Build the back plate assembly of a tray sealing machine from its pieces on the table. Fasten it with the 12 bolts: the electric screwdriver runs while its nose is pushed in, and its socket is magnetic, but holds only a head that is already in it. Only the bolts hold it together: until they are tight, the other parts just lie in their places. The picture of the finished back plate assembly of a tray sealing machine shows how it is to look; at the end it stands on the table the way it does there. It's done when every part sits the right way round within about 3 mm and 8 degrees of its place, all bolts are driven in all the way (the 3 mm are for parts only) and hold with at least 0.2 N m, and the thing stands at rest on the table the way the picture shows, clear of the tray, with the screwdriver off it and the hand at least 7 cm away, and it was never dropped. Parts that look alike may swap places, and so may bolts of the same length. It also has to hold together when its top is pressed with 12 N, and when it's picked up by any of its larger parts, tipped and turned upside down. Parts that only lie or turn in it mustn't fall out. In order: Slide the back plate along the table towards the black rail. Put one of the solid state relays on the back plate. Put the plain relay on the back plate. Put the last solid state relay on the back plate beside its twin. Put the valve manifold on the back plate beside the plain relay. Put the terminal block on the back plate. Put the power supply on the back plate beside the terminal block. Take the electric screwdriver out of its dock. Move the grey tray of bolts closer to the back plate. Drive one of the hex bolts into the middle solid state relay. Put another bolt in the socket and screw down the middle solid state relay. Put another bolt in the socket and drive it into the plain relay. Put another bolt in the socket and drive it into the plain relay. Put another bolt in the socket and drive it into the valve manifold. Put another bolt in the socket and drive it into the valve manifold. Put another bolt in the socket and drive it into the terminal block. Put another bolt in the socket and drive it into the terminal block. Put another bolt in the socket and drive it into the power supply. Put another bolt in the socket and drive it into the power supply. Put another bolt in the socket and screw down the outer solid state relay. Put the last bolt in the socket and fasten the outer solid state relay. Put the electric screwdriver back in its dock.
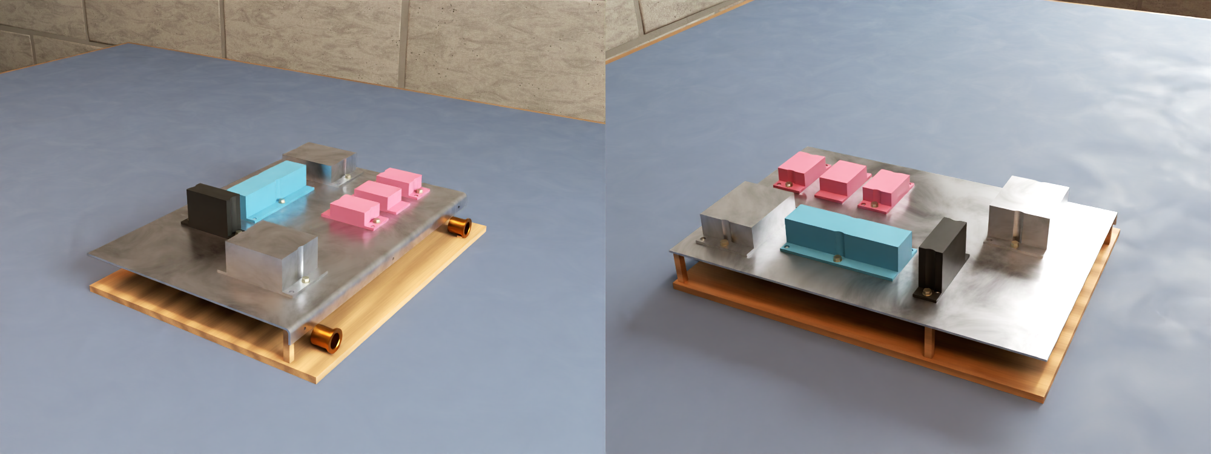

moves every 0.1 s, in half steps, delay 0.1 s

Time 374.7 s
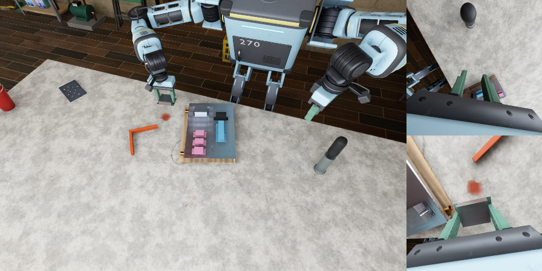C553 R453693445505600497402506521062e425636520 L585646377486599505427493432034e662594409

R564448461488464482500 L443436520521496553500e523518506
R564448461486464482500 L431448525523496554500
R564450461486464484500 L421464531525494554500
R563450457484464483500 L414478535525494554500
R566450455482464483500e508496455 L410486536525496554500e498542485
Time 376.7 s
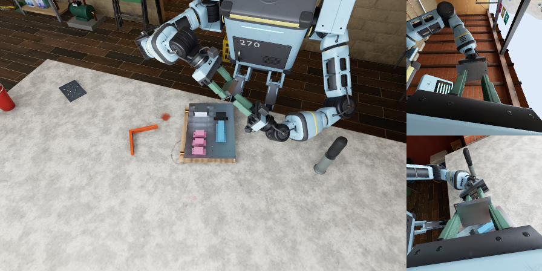C553 R521640403569568473459506409062e441638472 L525649400426438527480481404034e635683418

R542512480492494498500 L477494508507502514500
R537524487496498499500 L475482508
R530522489 L478474506
R522520494 L484480506
R516514496 L488488505
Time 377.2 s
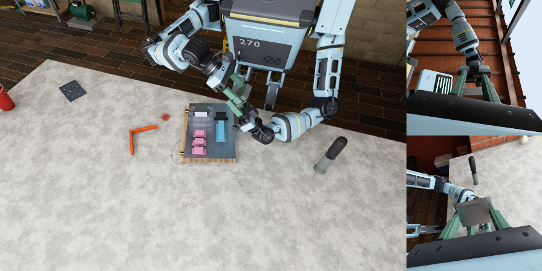C553 R532643398572564473465500406062e448641465 L519648403435428524481484403034e624686422

R509508498
L498496501
hold
R500498500 L500500500
hold
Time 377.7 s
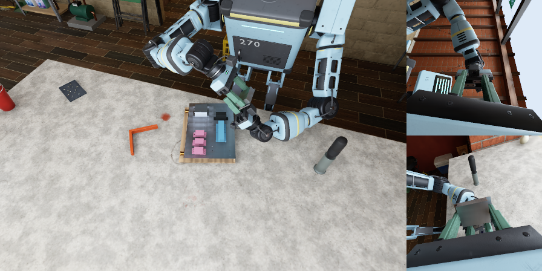C553 R534645397572564473465500406062e449642465 L517646403435428524481484403034e623686421

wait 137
R496496501 L504504499
R491490504 L509510496
R480480507 L518518494
R468472510502502501500 L526524495497498497500
R452474510508506502500 L533524500492496490500
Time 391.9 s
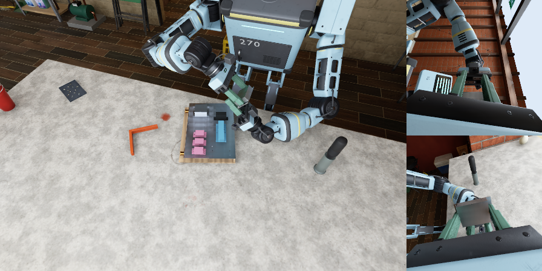C553 R532643398572564473465500406062e448641466 L519648402435428524481484403034e625687422

R438486506515512506500 L535518509487496480500
R431508496524520511500e479472515 L537508518477494469500e586462473
R431532488533528515500 L535494524469492461500
R439556480539536518500 L534488528466492456500
R453570475540540521500 L534484530463494451500
